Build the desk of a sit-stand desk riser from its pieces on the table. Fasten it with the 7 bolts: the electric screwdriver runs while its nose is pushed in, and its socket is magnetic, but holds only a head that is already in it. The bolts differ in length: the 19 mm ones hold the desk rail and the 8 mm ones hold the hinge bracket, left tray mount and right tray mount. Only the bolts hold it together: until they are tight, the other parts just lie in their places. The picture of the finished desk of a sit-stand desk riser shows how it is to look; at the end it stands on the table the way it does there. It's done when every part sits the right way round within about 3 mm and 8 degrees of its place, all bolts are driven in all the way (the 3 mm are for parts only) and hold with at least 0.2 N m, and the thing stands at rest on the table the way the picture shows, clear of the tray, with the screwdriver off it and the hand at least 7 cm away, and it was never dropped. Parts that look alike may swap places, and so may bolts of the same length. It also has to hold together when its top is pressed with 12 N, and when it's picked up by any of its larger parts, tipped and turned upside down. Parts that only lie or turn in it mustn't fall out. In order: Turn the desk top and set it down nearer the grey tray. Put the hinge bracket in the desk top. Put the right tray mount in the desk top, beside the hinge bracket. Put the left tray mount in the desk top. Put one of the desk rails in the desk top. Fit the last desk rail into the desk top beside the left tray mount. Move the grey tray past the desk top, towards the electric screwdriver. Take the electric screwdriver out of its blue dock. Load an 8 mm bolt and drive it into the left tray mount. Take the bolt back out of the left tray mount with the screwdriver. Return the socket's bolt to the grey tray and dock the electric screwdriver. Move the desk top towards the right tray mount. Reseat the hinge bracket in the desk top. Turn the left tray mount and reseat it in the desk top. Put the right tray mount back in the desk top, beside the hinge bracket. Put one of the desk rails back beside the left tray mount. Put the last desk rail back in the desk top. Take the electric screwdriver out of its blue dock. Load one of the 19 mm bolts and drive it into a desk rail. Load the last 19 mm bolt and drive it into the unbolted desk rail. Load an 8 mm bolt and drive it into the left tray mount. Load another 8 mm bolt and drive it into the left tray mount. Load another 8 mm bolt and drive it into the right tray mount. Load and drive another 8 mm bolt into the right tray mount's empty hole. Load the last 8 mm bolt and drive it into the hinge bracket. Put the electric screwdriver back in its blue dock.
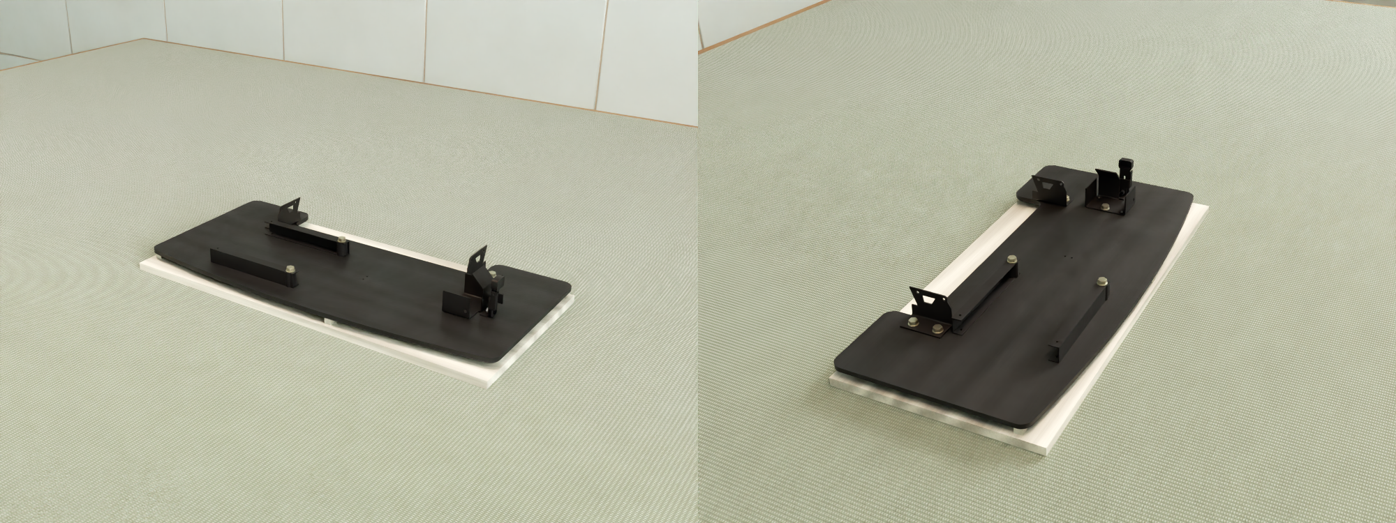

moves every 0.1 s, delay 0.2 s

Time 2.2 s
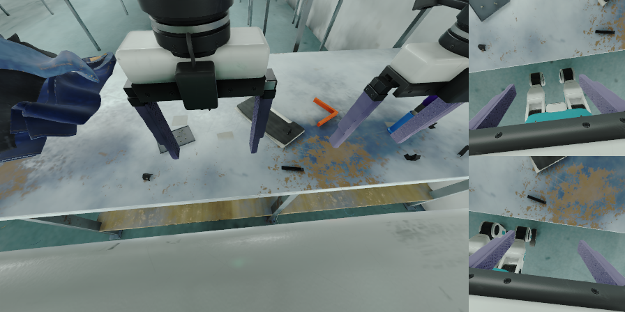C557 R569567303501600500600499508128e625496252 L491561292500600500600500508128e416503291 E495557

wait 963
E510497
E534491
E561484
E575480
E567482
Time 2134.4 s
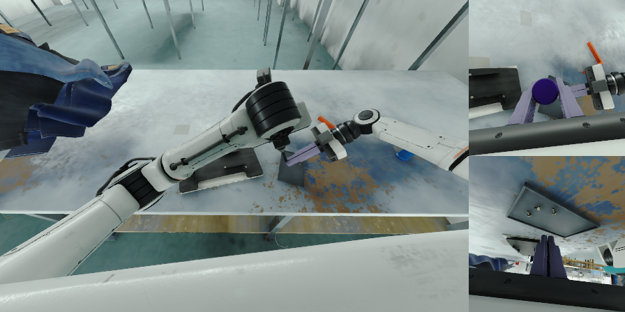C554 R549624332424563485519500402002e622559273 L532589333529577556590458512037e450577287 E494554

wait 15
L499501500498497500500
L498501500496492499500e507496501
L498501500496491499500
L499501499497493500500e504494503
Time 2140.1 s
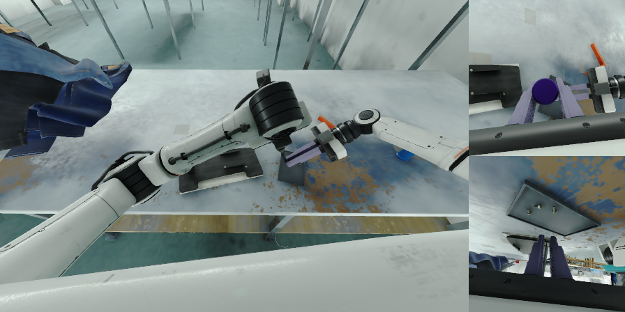C554 R549624332423562485519500402012e622559273 L532589333527579556589458517037e449574289 E494554

R513494503
R513495502
R507498501
hold
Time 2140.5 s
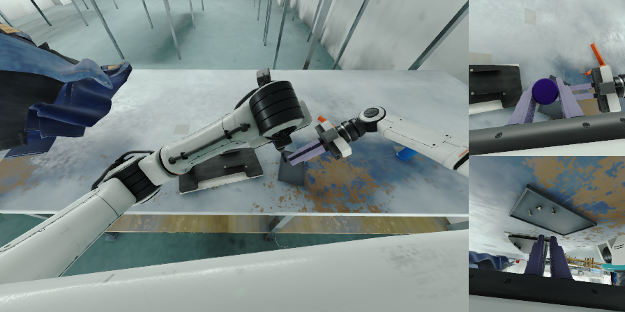C554 R553622333423562485519500402012e623558273 L532589333527579556589458517037e449573289 E494554

hold
hold
hold
hold
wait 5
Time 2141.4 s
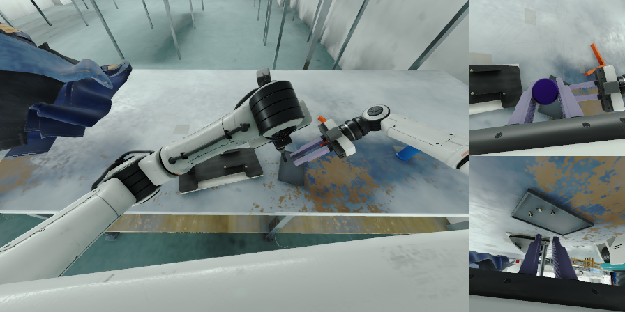C554 R555621333423562485519500402022e623558273 L532589333527579556589458517037e449573289 E494554

hold
hold
hold
hold
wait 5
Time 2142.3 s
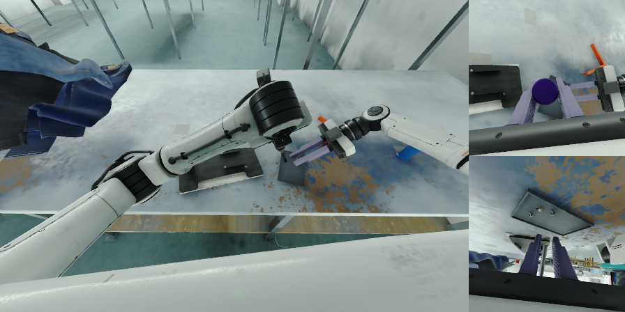C554 R555621333423562485519500402022e623558273 L532589333527579556589458517037e449573289 E494554

hold
hold
hold
hold
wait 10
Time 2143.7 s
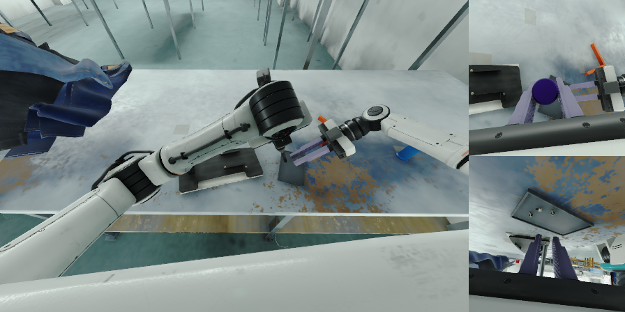C554 R555621333423562485519500402022e623558273 L532589333527579556589458517037e449573289 E494554

hold
hold
hold
hold
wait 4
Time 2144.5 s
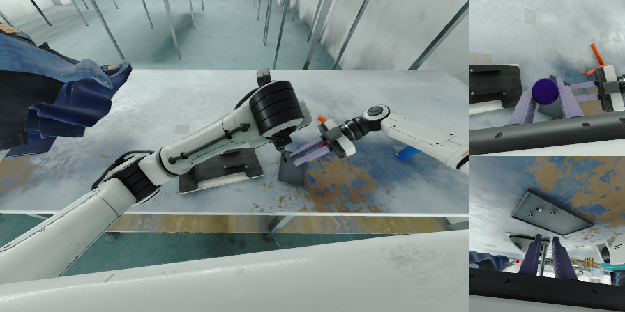C554 R555621333423562485519500402022e623558273 L532589333527579556589458517037e449573289 E494554

hold
hold
hold
hold
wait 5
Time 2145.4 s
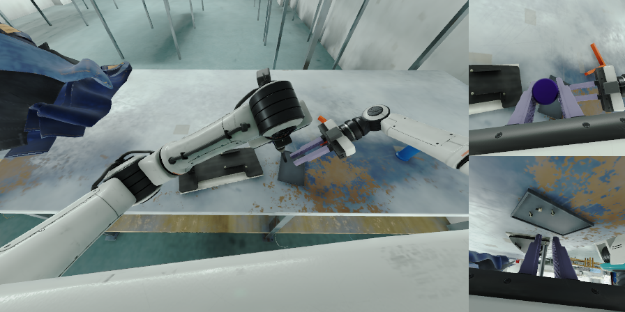C554 R555621333423562485519500402022e623558273 L532589333527579556589458517037e449573289 E494554

hold
hold
hold
hold
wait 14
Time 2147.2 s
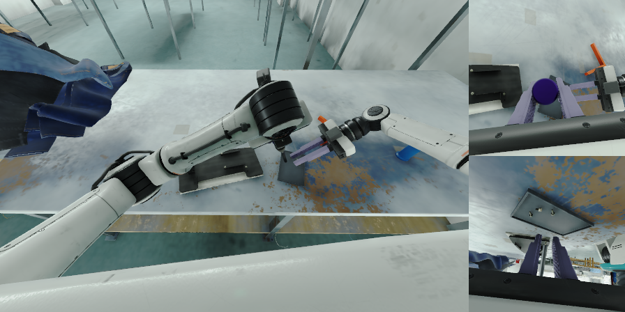C554 R555621333423562485519500402022e623558273 L532589333527579556589458517037e449573289 E494554

hold
hold
hold
hold
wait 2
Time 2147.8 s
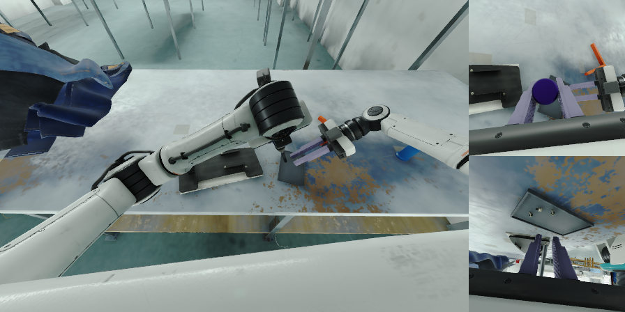C554 R555621333423562485519500402022e623558273 L532589333527579556589458517037e449573289 E494554

hold
hold
hold
hold
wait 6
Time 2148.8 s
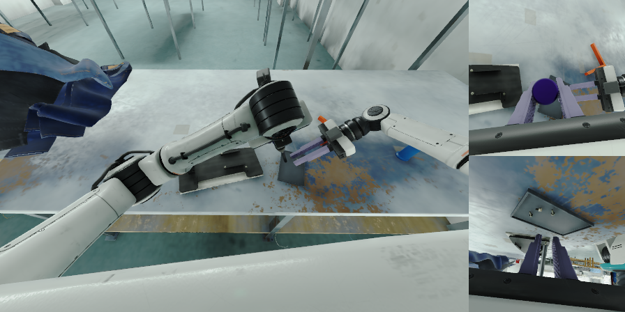C554 R555621333423562485519500402022e623558273 L532589333527579556589458517037e449573289 E494554

hold
hold
hold
hold
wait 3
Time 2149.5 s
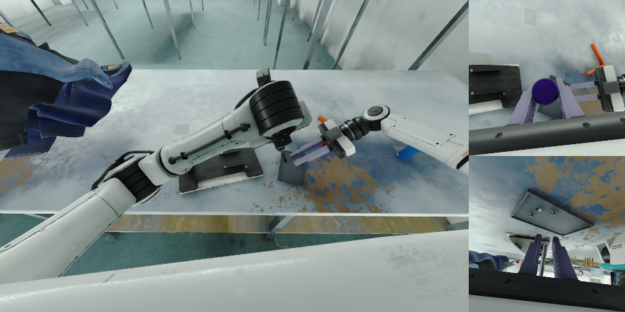C554 R555621333423562485519500402022e623558273 L532589333527579556589458517037e449573289 E494554

hold
hold
hold
hold
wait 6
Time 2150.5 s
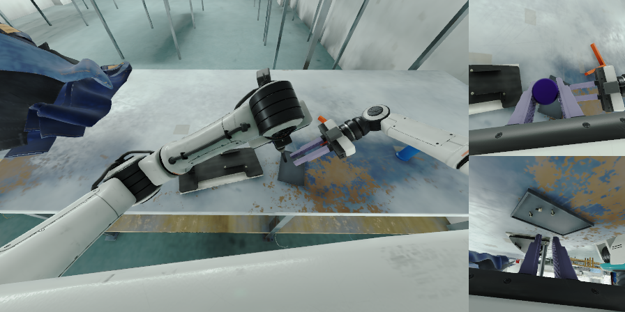C554 R555621333423562485519500402022e623558273 L532589333527579556589458517037e449573289 E494554

hold
L500497499
L500490499
L499483499500502501500
L493480498501508505500
R498500500500501500496 L486484498502515510500
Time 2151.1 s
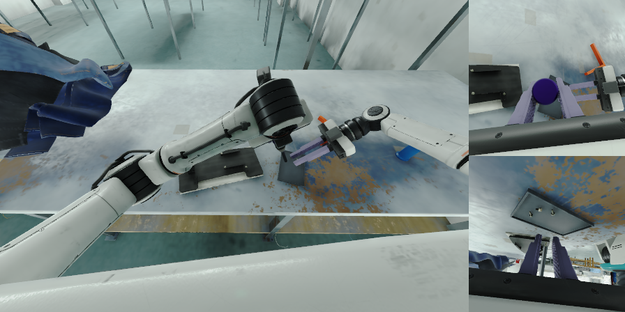C554 R555621333423562485519500402022e623558273 L532588333527579556589458517037e450573289 E494554

R491499499500501499500 L481492497502520514500
R482498498500501499487e500496502 L478500496502523516500
R471498497500502499500 L477502495502524516500
R463498496500503499493 L476502496503523516500e476485506
